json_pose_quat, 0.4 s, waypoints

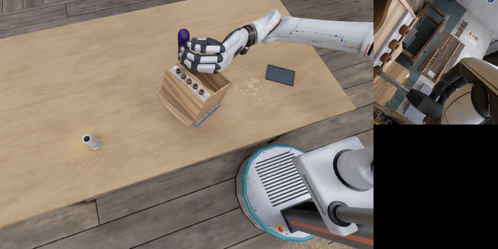R 613 555 343, 51 86 -2, -86 51 -3, 30, tips 21 38 176, 30 89 178, 6 89 178, -18 89 172, -39 88 155. Base. Camera 198 706 838, 32 -14 -94, -32 -95 3
{"arm": {"position": [0.613, 0.555, 0.343], "rotation": [0.612, -0.365, 0.616, 0.337], "gripper": 0.030, "thumb": [0.021, 0.038, 0.176], "index": [0.030, 0.089, 0.178], "middle": [0.006, 0.089, 0.178], "ring": [-0.018, 0.089, 0.172], "little": [-0.039, 0.088, 0.155]}, "base": [0.000, 0.000, 0.000]}

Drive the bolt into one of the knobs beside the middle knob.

{"arm": {"position": [0.611, 0.549, 0.343], "rotation": [0.613, -0.365, 0.615, 0.337], "gripper": 0.015, "thumb": [0.020, 0.065, 0.169], "index": [0.029, 0.075, 0.174], "middle": [0.006, 0.081, 0.174], "ring": [-0.018, 0.086, 0.172]}}
